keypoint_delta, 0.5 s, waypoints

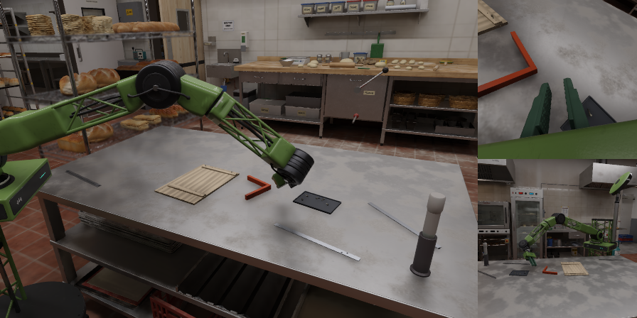R 159 538 1091, -2 59 81, 89 -36 29, 22. Base. Camera 601, -1 38 93, 100 3 0

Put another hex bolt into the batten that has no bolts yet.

R547523451520463530529492499 B500500500
